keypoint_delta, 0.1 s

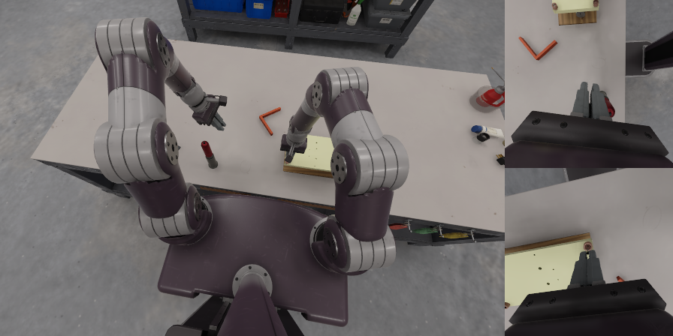R 159 798 404, -1 100 -1, -99 -1 16, 5. L -121 661 462, 37 93 -2, -35 12 -93, 8. Base. Camera 940, 0 92 40, 100 0 0

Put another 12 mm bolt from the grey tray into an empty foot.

R500511500498500501507501500 L469486506483507499490505506 B500500500
